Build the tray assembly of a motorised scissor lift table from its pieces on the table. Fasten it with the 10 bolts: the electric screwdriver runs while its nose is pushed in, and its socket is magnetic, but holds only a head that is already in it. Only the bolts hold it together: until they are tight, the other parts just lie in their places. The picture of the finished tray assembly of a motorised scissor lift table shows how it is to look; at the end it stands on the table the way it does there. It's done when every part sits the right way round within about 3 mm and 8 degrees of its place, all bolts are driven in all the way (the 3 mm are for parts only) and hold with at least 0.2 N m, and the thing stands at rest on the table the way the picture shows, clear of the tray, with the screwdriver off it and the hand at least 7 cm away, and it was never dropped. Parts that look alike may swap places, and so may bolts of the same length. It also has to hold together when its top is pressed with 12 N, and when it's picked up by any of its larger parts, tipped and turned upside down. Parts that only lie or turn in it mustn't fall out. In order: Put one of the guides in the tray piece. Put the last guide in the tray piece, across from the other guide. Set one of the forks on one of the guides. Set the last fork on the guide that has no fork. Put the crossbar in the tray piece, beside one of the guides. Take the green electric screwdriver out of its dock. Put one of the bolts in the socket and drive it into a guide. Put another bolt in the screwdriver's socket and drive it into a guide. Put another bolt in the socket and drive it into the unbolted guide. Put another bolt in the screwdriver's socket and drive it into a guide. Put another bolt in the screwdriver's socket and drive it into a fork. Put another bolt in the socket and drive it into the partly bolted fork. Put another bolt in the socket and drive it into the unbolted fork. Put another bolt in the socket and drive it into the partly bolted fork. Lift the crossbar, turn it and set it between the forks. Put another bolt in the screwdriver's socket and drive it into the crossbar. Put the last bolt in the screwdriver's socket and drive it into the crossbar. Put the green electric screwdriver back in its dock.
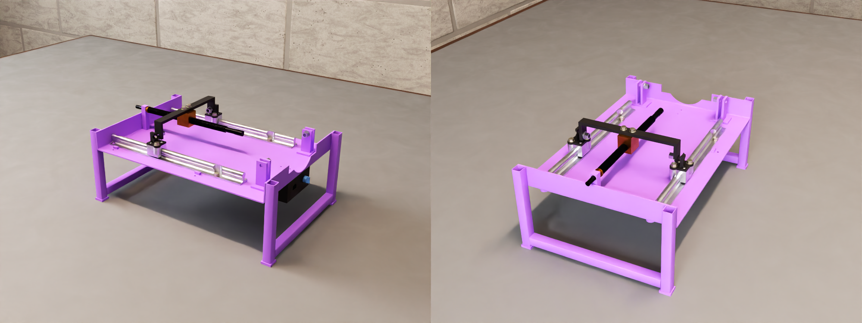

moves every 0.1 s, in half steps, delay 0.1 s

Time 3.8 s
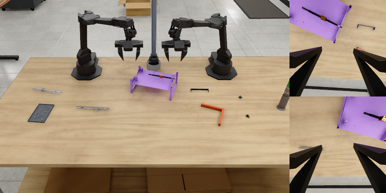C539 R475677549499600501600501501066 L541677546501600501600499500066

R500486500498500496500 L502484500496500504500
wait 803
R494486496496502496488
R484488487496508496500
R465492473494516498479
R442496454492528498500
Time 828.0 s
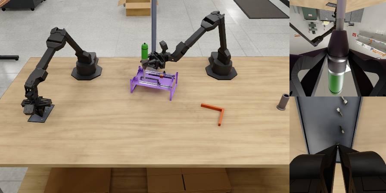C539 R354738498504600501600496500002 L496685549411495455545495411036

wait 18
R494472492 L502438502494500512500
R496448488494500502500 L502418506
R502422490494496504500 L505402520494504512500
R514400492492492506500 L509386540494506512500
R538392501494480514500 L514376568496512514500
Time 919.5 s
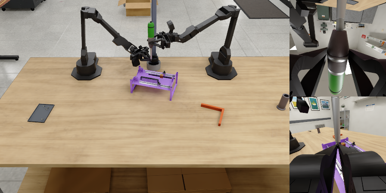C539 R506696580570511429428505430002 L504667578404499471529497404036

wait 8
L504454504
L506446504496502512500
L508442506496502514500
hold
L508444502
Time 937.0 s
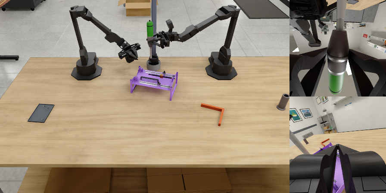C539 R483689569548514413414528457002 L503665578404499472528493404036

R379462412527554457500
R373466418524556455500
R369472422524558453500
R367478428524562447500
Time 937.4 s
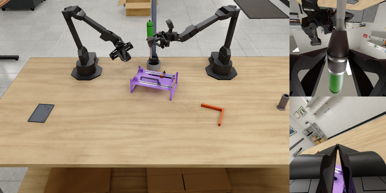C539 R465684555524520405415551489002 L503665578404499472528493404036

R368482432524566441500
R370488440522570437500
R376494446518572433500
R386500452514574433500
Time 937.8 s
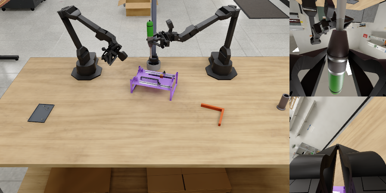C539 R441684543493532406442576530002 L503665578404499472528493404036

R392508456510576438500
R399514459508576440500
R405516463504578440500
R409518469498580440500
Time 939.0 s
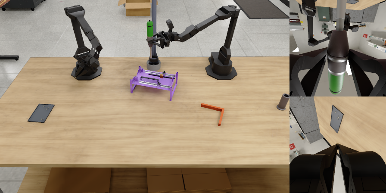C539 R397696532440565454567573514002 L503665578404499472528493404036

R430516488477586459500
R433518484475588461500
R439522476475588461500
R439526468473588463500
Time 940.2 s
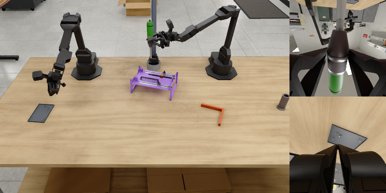C539 R362717514461592506514512402002 L503665578404499472528493404036

R428546450477560485500
R445538462482544489500
R461532469486530492500
R473530477490522496500
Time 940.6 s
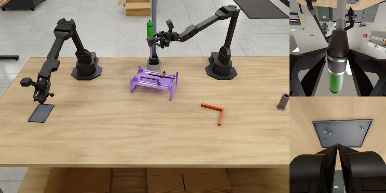C539 R353725509470595508487504401002 L503665578404499472528493404036

R481532485494514498500
R488534488494510498500
R492532490496504500500
R494530492
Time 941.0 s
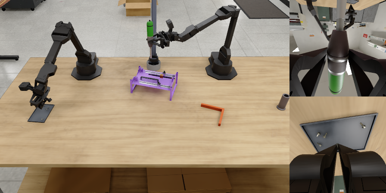C539 R350733508472596508479502402002 L503665578404499472528493404036

R496530496
R496524496
hold
R496498496496500502500
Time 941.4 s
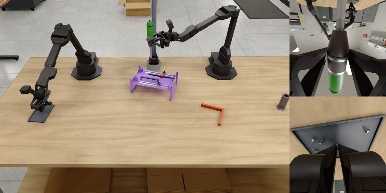C539 R350737508472596508479502402002 L503665578404499472528493404036

R496488494
R496484492494500502500
hold
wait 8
R496482494496500502514
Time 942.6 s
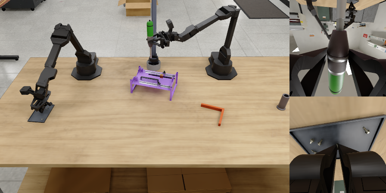C539 R350738507472596508479502402002 L503665578404499472528493404036

R496482494496500502509
hold
hold
R496476492
R496462490494500502500
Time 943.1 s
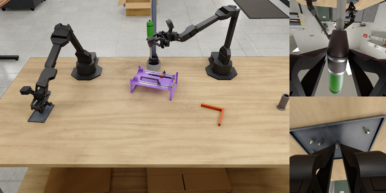C539 R350738507472596508479502402011 L503665578404499472528493404036

R496446488492500502500
R496436486
R497432484
R498442486
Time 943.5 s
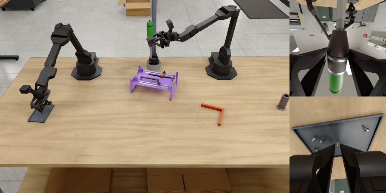C539 R350734508472596508479502402011 L503665578404499472528493404036

R498456488
R498468490494500502500
R498474490
hold
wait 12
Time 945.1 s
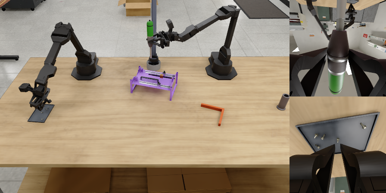C539 R350733508472596509478503402011 L503665578404499472528493404036

hold
hold
hold
hold
hold
hold
hold
hold
hold
hold
hold
hold
hold
R498476490
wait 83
R496484492496500498500
R496490492496500496500
R496494494496500492500
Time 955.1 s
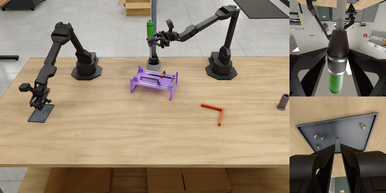C539 R350733508473596508479503402011 L503665578404499472528493404036

R494496494496502490500
R496496492496502488500
R496494490496502488500
R496492492494502488500
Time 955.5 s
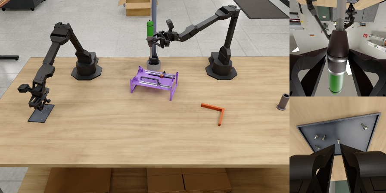C539 R350734508479598508479504402011 L503665578404499472528493404036

R496492492494500488500
R496492492494500490500
R496492490494500490500
R496492488494502490500
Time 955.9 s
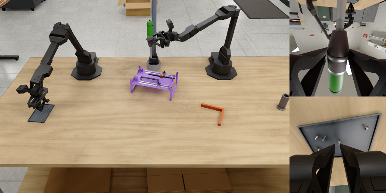C539 R350735508486599507479504402011 L503665578404499472528493404036

R496492488494502488500
R496492488494502488500
R496490490492500488500
R496490490492500490500
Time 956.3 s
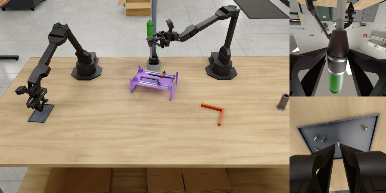C539 R350735508493600506479504402011 L503665578404499472528493404036

R496490488492500490500
R496490488492500490500
R496488486492500490500
R494488486492502490500
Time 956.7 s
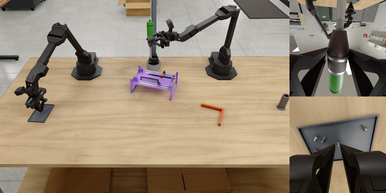C539 R350736507499600504480503402011 L503665578404499472528493404036

R494488488492502492500
R494488490494502494500
R496488490494500496500
R498484490
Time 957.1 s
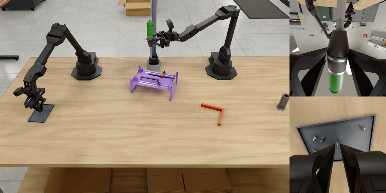C539 R350736507503600502479502402011 L503665578404499472528493404036

R498482492494500500500
R498480492
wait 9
R496486492496500502500
R498494494
R498500494498500500500
R498504494
R498506496500500500500
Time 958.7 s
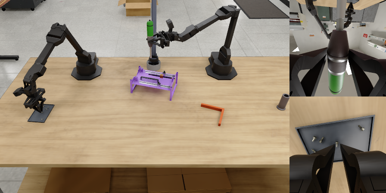C539 R350736507504600501479502402011 L503665578404499472528493404036

R498504494
R498500494
R498498492
R498498494
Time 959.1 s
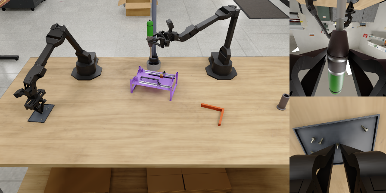C539 R350738507504600502479503402010 L503665579404499472528493404036

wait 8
R498496494
R498492494
R498488494496500502490
hold
hold
hold
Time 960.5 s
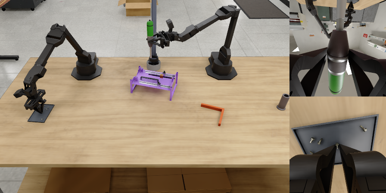C539 R350738506504600501479502402002 L503665579404499472528493404036

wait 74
R498482494
R496462490494500502500
R498436488492498504500
R504410490492494506500
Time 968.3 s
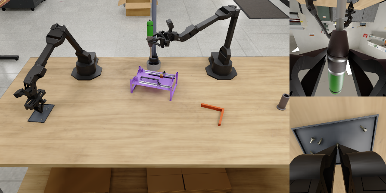C539 R350738507504600502479503402002 L503665579404499472528493404036

R516390493492484508500
R538392509496468512500
R563402526503452516500
R584412547509436522500
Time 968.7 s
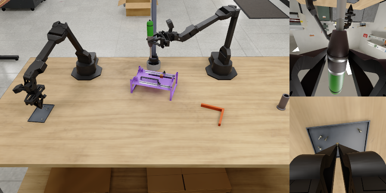C539 R352728507502600503486503401002 L503665579404499472528493404036

R596416563511422526500
R595418575513414530500
R589422583513410532500
R577430583513410534500
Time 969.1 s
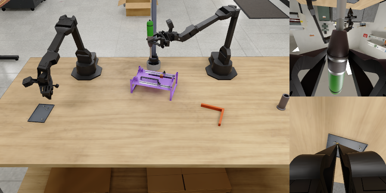C539 R368717518486599509531513406002 L503665579404499472528493404036

R567436580513410534500
R557444572513410534500
R550448562513410536500
R546454550513410536500
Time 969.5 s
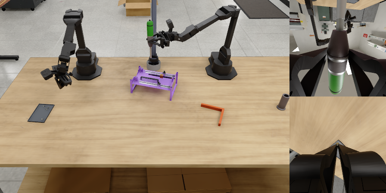C539 R380709530465594505570530435002 L503665579404499472528493404036

R543456539511410536500
R543458529511410536500
R545460518509410536500
R548460510509410538500
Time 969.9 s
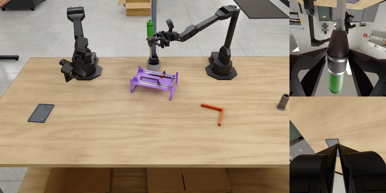C539 R387704537449585491585549480002 L503665579404499472528493404036

R552462502509410540500
R558462498507410540500
R562462494507410540500
R564460496505412542500
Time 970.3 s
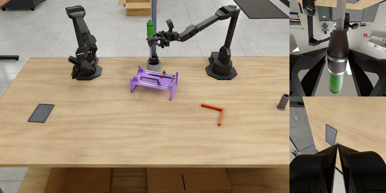C539 R396700538442575469571566526002 L503665579404499472528493404036

R568458498504412544500
R572458500502414546500
R576458503500414546500
R580458505498414548500
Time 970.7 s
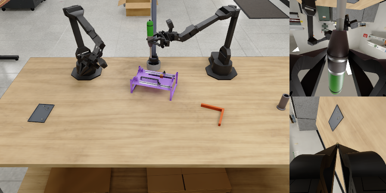C539 R407695538446563444532577556002 L503665579404499472528493404036

R584458509496414548500
R591458515492416550500
R597460519490418552500
R605466522486418555500
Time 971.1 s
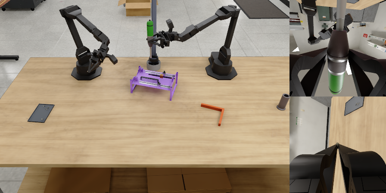C539 R421690539462550422481578559002 L503665579404499472528493404036

R613470528484418557500
R623474534480420557500
R632476542476422555500
R638486549474426553500
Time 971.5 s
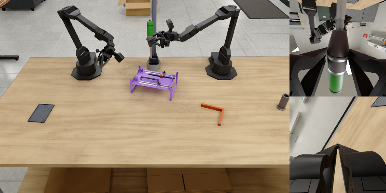C539 R439686544487535407435568534002 L503665579404499472528493404036

R638492557472428549500
R638498565471432543500
R637502571471436537500
R631508580471440535500
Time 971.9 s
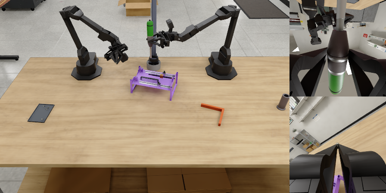C539 R460685553517521404413549495002 L503665579404499472528493404036

R627512586471442533500
R621514596471442531500
R616516602473444527500
R606516604475446523500
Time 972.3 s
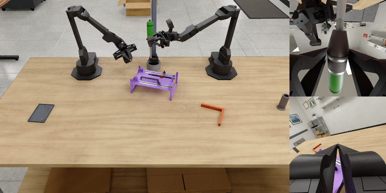C539 R479689567544514411412527461002 L503665579404499472528493404036

R595518599477450521500
R587516583479456517500
R580512561482464513500
R577502525488476506500
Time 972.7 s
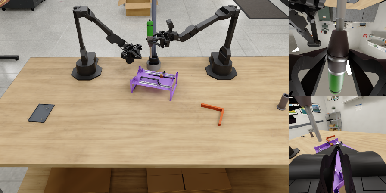C539 R493694582564511424423510437002 L503665579404499472528493404036

R572494494492486502500
R559488470
R545486464
R529486475
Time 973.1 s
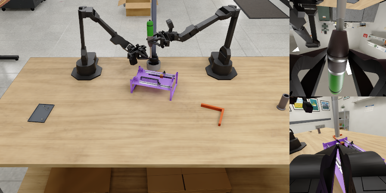C539 R503695581570510429428505431002 L503665579404499472528493404036

hold
R510484498
R506482502
hold
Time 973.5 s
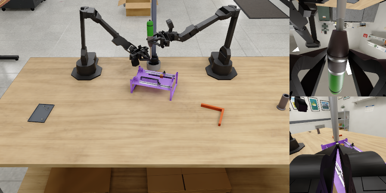C539 R505695579570510429428504430002 L503665579404499472528493404036

hold
hold
hold
hold
hold
hold
R504482500
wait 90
R502480500502500496500 L504468498500500510500
R504476500504500496500 L504474494502498512500
R504476498506500498500 L506476490
R504472498506500496500 L506480490502496512500
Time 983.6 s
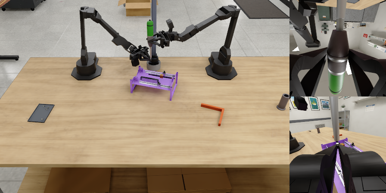C539 R505696579570512429428504430002 L503664578404498472528494404036

R504472498 L506480490
R502474498502500494500 L504478494500498510500
R502478500 L504468498
R502482500500500496500 L506462500498500510500
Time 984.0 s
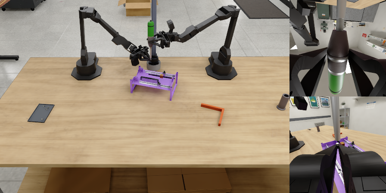C539 R505696579570514430428504430002 L504665578404496471529496404036

L506460500498500510500
hold
hold
hold
L506460500
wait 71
L504466500498500508500
L500478498498500504500
L498484498498500502500
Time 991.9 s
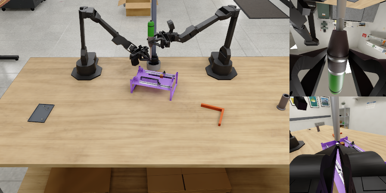C539 R505696579569514430428504430002 L504665578404496471529497404036

hold
L498476498
L502464498496500508500
L502458500496500510500
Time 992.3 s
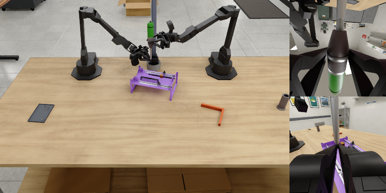C539 R505696579569514430428504430002 L504666578404499471529496404036

L502456500
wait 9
L500462500
L496472500496500506500
R504474500498500492500 L494490502496502502500
R506462500496500488500 L492510502496502496500
R508456500 L494514502496502494500
